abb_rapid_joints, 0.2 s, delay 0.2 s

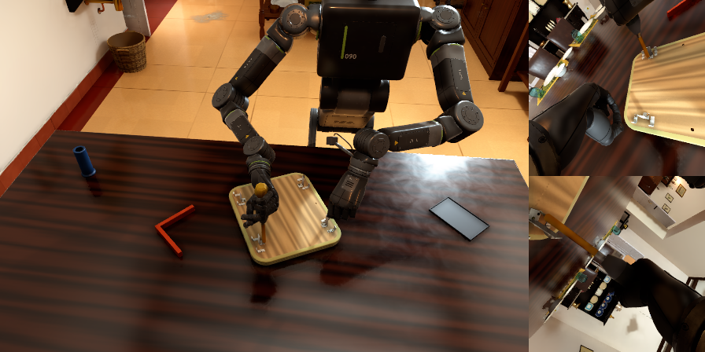R joints 33 40 -36 91 -11 -24 -29, 660 -301 186, 86 -50 -9, 49 87 -6, 0, tips 15 55 118, 24 48 125, 5 38 119, -10 39 73, -22 37 70. L joints 63 10 -71 80 38 -66 37, 543 -68 100, 0 0 -100, -87 50 0, 0, tips 18 -41 106, 20 -51 108, 7 -44 68, -10 -42 60, -21 -40 54. Torso joints 304. Base. Camera 1299 -185 943, -73 -8 -68, -11 99 -1
T_ROB_R: MoveAbsJ [33.0,39.6,-36.3,90.8,-11.1,-24.1,-29.4], vmax, fine, tool0;
T_ROB_R: g_MoveTo 0.0;
T_ROB_R: Set_thumb [14.6,54.9,117.8];
T_ROB_R: Set_index [24.0,48.1,125.0];
T_ROB_R: Set_middle [5.0,38.1,118.5];
T_ROB_R: Set_ring [-9.8,38.8,72.9];
T_ROB_R: Set_little [-22.3,36.7,70.2];
T_ROB_L: MoveAbsJ [62.7,9.8,-71.0,79.8,37.9,-65.9,36.9], vmax, fine, tool0;
T_ROB_L: g_MoveTo 0.0;
T_ROB_L: Set_thumb [18.3,-40.9,105.9];
T_ROB_L: Set_index [19.7,-50.6,107.9];
T_ROB_L: Set_middle [6.8,-44.3,67.8];
T_ROB_L: Set_ring [-9.7,-41.7,60.4];
T_ROB_L: Set_little [-21.0,-39.9,54.4];
Set_torso [303.7];
Set_base [0.0,0.0,0.0];

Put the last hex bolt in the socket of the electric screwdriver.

T_ROB_R: MoveAbsJ [33.1,39.6,-36.5,90.9,-11.0,-24.3,-29.5], vmax, fine, tool0;
T_ROB_R: Set_thumb [12.5,63.8,112.8];
T_ROB_R: Set_index [20.9,39.5,121.2];
T_ROB_R: Set_middle [5.0,37.6,118.5];
T_ROB_R: Set_ring [-10.0,39.9,65.6];
T_ROB_R: Set_little [-21.4,38.7,59.6];
T_ROB_L: Set_thumb [18.2,-42.6,105.4];
T_ROB_L: Set_index [19.8,-47.4,105.7];
T_ROB_L: Set_middle [6.8,-44.3,67.4];
T_ROB_L: Set_ring [-9.7,-41.7,60.0];
T_ROB_L: Set_little [-20.7,-39.8,54.3];
Set_base [-0.1,-0.2,0.0];
